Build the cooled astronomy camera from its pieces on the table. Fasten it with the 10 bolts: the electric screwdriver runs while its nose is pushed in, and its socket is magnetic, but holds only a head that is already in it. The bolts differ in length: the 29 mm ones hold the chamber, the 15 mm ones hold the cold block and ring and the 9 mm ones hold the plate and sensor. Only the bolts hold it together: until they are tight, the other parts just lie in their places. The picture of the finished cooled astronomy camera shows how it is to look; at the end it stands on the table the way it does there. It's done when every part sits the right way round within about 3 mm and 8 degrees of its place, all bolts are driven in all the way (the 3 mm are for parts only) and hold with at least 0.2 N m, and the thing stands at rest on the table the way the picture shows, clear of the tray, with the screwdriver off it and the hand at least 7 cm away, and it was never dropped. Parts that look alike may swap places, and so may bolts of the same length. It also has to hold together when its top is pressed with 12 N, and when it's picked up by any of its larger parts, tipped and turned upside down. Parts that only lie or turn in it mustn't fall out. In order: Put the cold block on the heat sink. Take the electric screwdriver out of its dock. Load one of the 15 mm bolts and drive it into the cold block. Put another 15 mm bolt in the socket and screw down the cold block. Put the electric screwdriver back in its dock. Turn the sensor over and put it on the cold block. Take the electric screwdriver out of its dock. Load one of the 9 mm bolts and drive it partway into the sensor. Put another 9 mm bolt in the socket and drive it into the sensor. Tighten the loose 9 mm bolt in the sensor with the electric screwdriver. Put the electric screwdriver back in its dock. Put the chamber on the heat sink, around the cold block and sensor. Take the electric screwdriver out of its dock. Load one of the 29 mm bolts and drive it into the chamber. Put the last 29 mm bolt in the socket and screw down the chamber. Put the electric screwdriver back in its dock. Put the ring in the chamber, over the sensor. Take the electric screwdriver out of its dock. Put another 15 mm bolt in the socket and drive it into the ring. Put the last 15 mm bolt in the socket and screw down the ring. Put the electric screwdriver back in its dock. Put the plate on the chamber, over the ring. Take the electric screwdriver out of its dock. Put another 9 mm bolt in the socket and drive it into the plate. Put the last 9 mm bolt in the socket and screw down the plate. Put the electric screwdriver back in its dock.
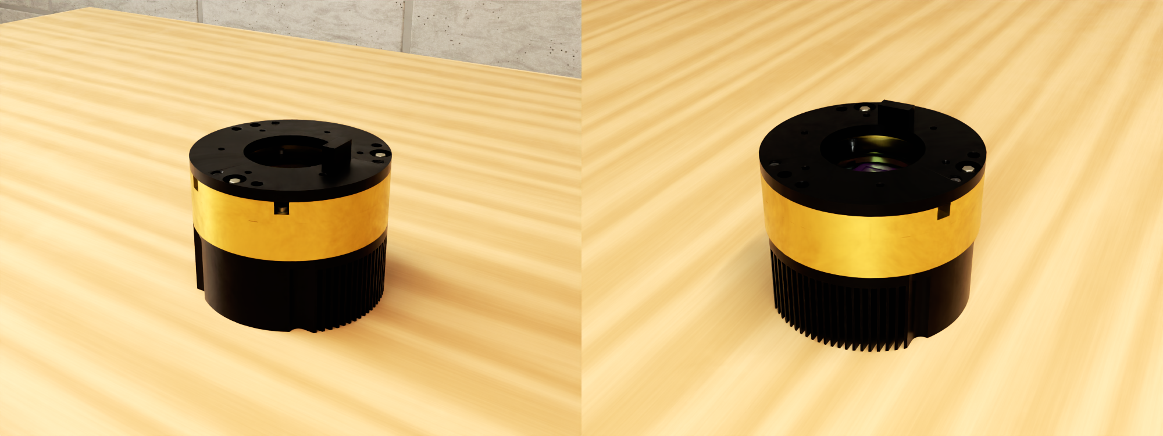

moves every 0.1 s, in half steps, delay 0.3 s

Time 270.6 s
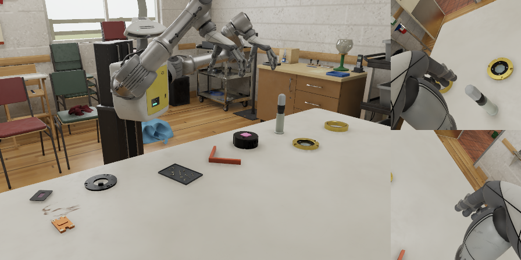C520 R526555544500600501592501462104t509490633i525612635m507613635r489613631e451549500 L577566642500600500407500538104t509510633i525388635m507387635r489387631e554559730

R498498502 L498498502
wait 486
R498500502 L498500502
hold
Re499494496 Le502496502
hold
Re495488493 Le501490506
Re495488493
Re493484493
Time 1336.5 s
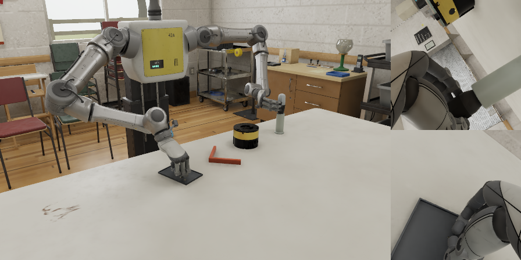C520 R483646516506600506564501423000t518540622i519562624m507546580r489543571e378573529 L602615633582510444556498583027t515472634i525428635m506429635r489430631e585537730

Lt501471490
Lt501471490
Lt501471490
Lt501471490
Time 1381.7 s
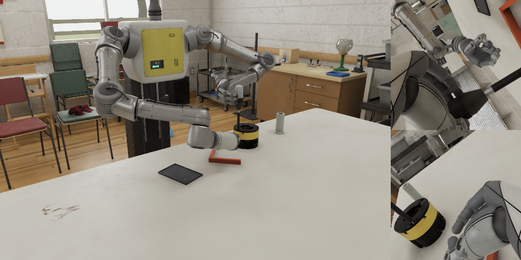C520 R529626553503543590599510492000t518539622i519562624m507547580r489543571e421574525 L544593588570513429572495570027t515473633i525430635m506430635r489431631e591570696

Lt493470489
Lt493470490
Lt493470490
Lt493470490
Lt493470489
Lt493470489
Lt493470489r501504499
Lt493470490
Lt493470490
Lt493470490m500509496
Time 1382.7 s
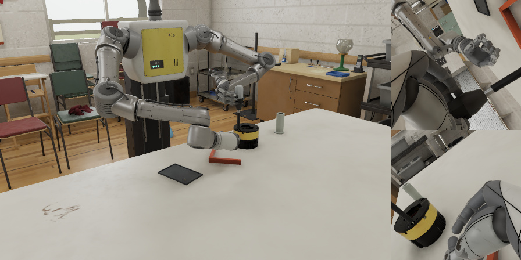C520 R529626553503543590599510492000t518539622i519562624m507547580r489543571e421574525 L544593588570512429572495570027t515473633i525430635m506430635r490431631e591570696

Lt493470490
Lt493470490
Lt493470490
Lt493470490
Lt493470490
Lt493470490
Lt493470490
Lt493470490
Lt493470490
Lt493470490
Lt493470490
Lt493470490
Lt493470490
Lt493470490
Lt493470490r499505499
Lt493470490
Lt493470490
Lt493470490
Lt493470490
Lt493470490
Lt493470490
L498496502t493470490
L497494504t493470490
L498492502t493470490
L498494502t493470490r500506498
Lt493470490
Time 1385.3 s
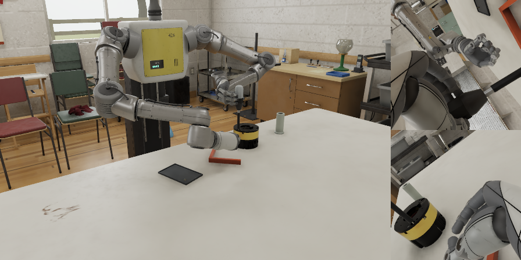C520 R529626553503543590599510492000t518539622i519562624m507547580r489543571e421574525 L544593588570513429572495570027t515473633i525430635m507430635r489431632e591570696

Lt493470490
L496500501t493470490i498514495r500505498
L496502501t493470490
Lt493470490
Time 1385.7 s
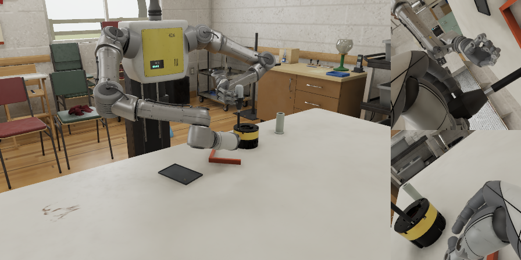C520 R529626553503543590599510492000t518539622i519562624m507547580r489543571e421574525 L544592588570513429572495570027t515473633i525430635m507430635r489431632e591570696

Lt493470490
L498498500t493470490r500504499
Lt493470490
Lt493470490
Lt493470490
Lt493470490
